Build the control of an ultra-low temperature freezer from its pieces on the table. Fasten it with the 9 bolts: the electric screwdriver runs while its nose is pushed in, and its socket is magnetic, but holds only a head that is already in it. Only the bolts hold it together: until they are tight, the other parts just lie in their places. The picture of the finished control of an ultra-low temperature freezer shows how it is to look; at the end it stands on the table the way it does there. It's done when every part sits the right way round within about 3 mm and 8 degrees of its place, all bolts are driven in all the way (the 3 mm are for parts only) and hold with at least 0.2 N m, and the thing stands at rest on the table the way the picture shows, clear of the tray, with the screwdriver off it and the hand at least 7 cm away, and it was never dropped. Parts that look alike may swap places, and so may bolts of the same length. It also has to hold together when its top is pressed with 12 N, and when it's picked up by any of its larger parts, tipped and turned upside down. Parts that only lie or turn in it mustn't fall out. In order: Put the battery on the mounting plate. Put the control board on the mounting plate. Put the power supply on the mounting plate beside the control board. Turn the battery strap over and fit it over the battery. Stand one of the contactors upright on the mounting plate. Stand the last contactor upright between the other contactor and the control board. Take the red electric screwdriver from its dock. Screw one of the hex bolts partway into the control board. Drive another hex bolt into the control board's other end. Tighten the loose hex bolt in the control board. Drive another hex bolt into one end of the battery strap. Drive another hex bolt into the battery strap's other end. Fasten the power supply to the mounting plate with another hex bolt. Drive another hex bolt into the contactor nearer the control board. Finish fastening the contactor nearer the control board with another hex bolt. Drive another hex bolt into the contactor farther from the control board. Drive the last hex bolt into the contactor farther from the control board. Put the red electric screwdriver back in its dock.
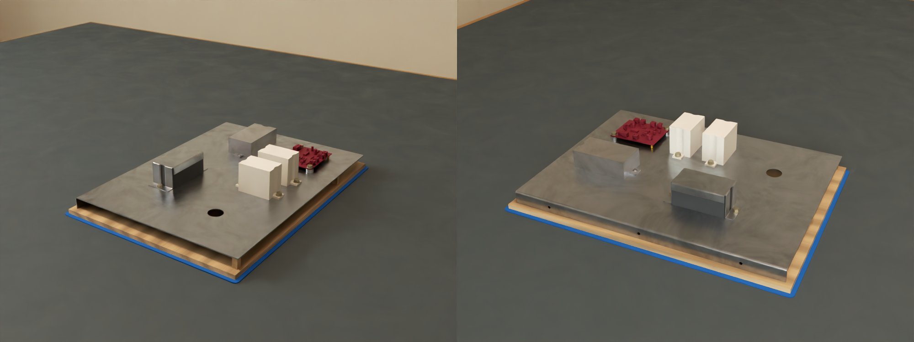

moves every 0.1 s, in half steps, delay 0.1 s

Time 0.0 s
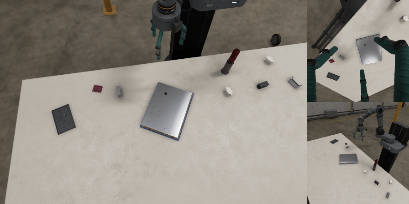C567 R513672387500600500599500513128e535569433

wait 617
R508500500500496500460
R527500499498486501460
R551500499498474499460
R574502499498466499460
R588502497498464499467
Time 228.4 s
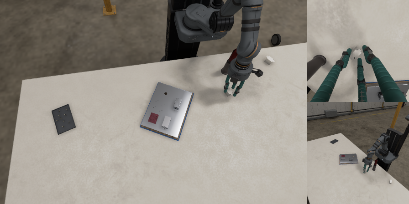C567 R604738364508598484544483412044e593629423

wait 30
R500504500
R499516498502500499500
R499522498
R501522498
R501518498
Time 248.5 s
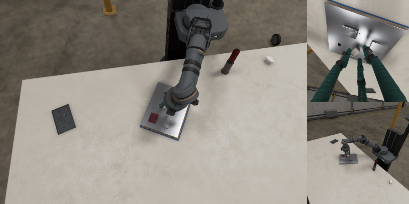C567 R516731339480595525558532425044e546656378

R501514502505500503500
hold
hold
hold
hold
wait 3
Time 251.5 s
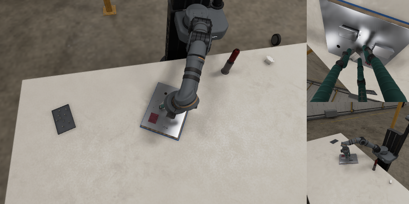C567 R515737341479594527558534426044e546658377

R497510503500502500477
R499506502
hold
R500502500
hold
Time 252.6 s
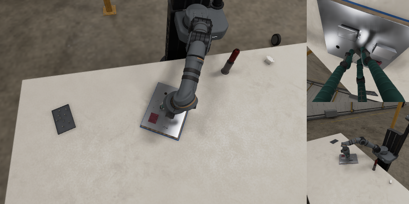C567 R515737342480594527557534425028e546657378

hold
hold
hold
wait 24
R500496500499498498500
R498486501497496490500
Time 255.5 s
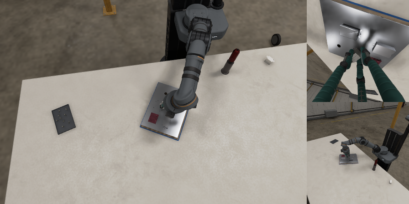C567 R515736342480594527557534425028e546657378

R497478503493496481500
R495476505485494469500
R494480508480490458500
R490482511476490450500
R489484511474488449500
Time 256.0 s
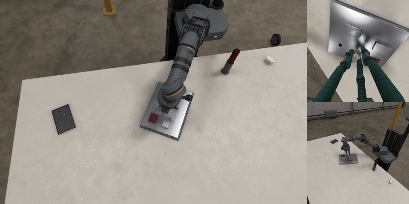C567 R514731342499598518567514427028e537652384

R490486511471488448500
R490490511469488448500
R489492511469490448500
R487496512468490449500
R487498512466490449500
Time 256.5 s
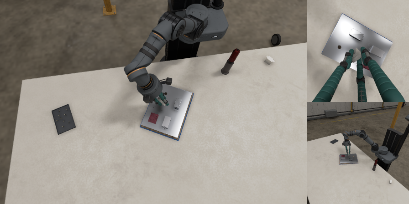C567 R511728346547588493568459439028e511652396

R489500511464490452500
R489504511464492452500
R489508513464494452500
R487510514463496454500
R489512513463496456500
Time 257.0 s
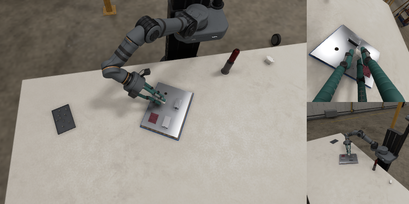C567 R508729349581553474543417465028e488667403

R490516511463498456500
R492520508466500459500
R492522508471500469500
R495520505480500479500
R499520502491502488500
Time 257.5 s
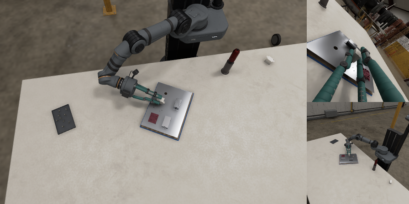C567 R506733351593515466513401492028e477689406

R500516500497502497500
R500512500
R500508500
R500506500
hold
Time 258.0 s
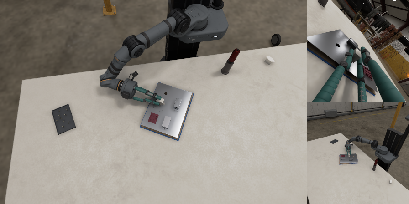C567 R505737352593509465508400496028e475696406

hold
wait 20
R500502500
hold
R498502501
R498502501
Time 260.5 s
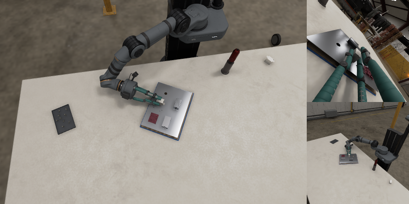C567 R505737352593509465508400496028e475697406

hold
R500502500
R500502500
R500504500
hold
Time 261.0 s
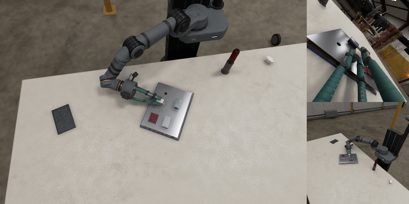C567 R505738352593509465508400496028e475697406

R500504500
hold
hold
hold
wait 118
R500502500500500500516
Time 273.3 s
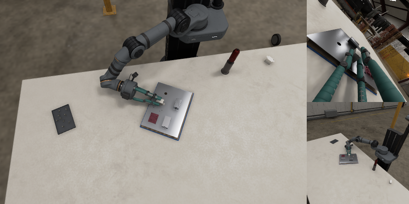C567 R505738352593509465508400497028e475698406

hold
hold
hold
hold
hold
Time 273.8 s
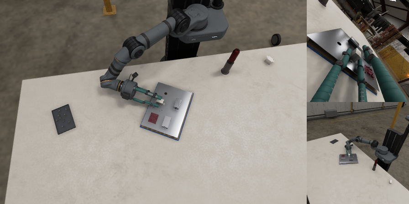C567 R505739352593509465508400497044e475698407

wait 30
R500484500
R502462499
R512446499496498507500
R524444498490496515500
R547446498480494526500
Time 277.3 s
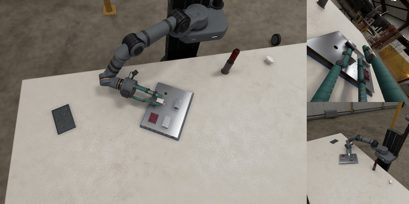C567 R507730352593511465512401499044e477685406

R568448498474492534500
R587452499471488539500
R596460503470484541500
R599468506472482541500
R600474510474482540500
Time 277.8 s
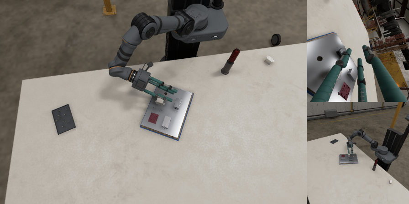C567 R527718352588533467542413525044e498652406

R601480514475480538500
R602482516477478537500e614430515
R600484519476476535500
R601488520478474535500
R600492525480472534500
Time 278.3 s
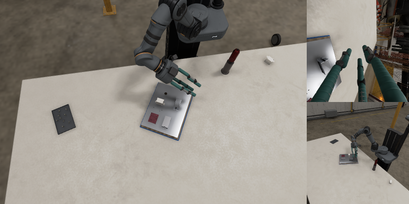C567 R555713356578555472561440552044e529633412

R600494527482472532500
R603494530482472532500
R602494533482472532500
R599496536484470531500
R597500536487468530500
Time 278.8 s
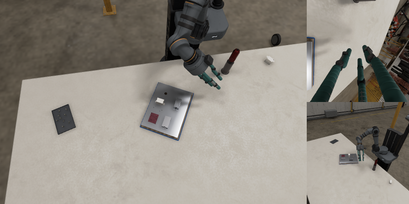C567 R582711364565573478559471575044e557626427

R595502537489468528500
R596504540489466528500
R594504543489466528500
R595506545491466527500
R593506545493466527500e556500531
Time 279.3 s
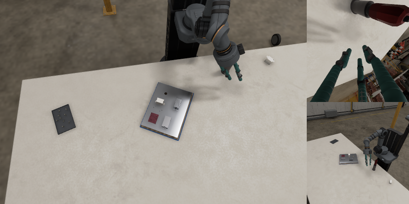C567 R607712374548587486538494592044e574625439

R591508546492464525500
R590510550494464524500
R589512553496464524500
R587514553498464523500
R587516555499462521500
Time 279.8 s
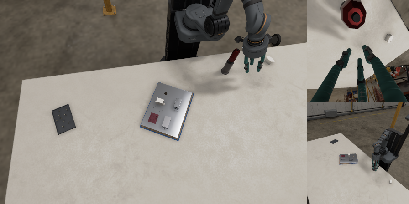C567 R632715388529595494505504600044e588625442

R586518558501460520500
R583520561501460520500
R583524563503460520500
R581528563505460519500
R577534562507460519500
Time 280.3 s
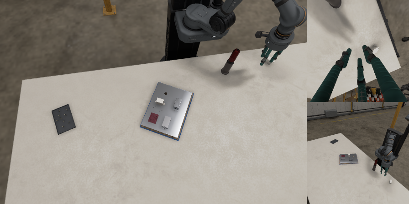C567 R652720402512599503472501596044e603627438

R571538562509460518500
R558542553510464516500
R547548543510466514500
R531550529508476508500
R517546516505488503500
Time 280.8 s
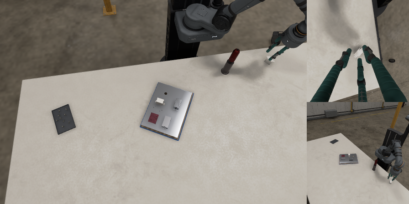C567 R669731417491599512441486580044e628635435

R505530505502496499500
R501512502
hold
hold
R499500498
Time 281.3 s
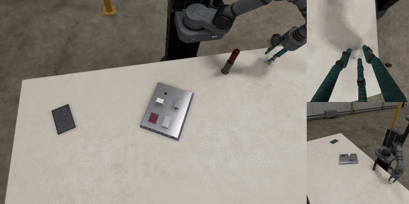C567 R671737419489599513437483576044e633638434

hold
hold
hold
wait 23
R500506500
R499516502
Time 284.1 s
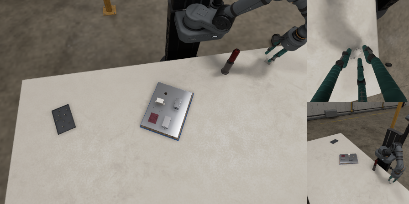C567 R671737419489599513437483576044e633638433

R499524502
R499524502
R499518502
R499512502
R500508500500500500477
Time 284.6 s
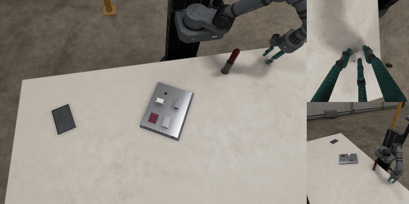C567 R671743420489599513437483576044e634639433

R500506500
R500504500
hold
hold
hold
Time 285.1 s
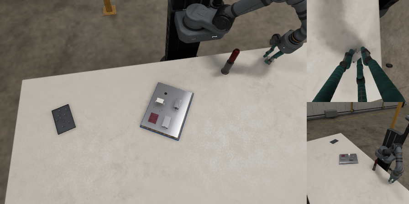C567 R671744420489599513437483576029e635640433

R500500500
R500496500500500500490
R500492500
R500484500
R500484500
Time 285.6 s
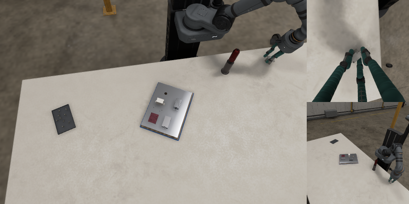C567 R671742420489599513437483576029e634639433

R500490500
hold
hold
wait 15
R497494497501502502500
R491484490503508503500
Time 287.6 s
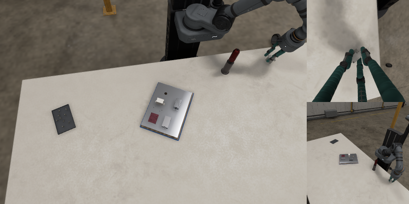C567 R671741420489599513437483576029e633639433

R479478477509518504500
R462476460517530508500
R447478448521538509500
R434482441523542508500
R426484439523542508500
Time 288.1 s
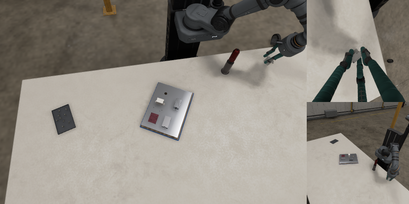C567 R662735410488595528458470586029e627640420

R421486438522542506500
R422488442522540504500
R421488445523540502500
R419490447523540500500
R418492450522540498500e430514440
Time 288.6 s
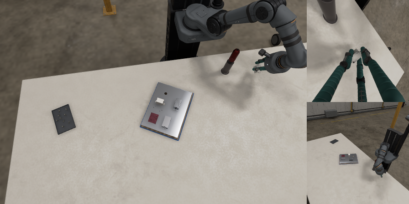C567 R641731395500586550494450586029e610643401

R415492453520540499500
R413494455520540497500
R414494457519538495500
R412494457521538492500
R410494460520540490500
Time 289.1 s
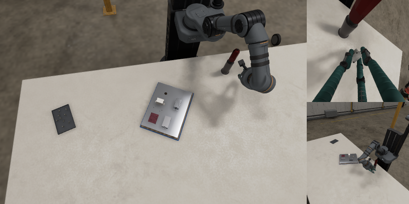C567 R618729382524575562521434572029e587648387

R410496464518542489500
R408496467518542489500
R406496467517542487500
R405498470515542488500
R406500474515542486500
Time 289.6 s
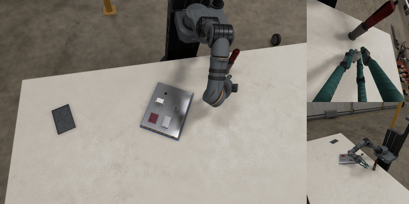C567 R593728373555560558537420548029e557653379

R406500480512542484500
R404500480512544482500
R405500484512544482500
R403504487510544483500
R402506491507546481500
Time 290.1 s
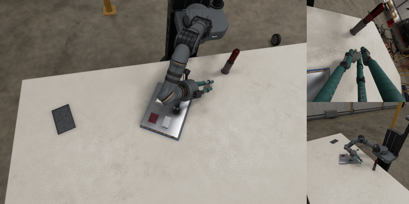C567 R567728367583543536538410522029e526661382

R401506496507548479500
R402504497505550480500e399534554
R403506501505552480500
R408508506503550481500
R417508508501548479500
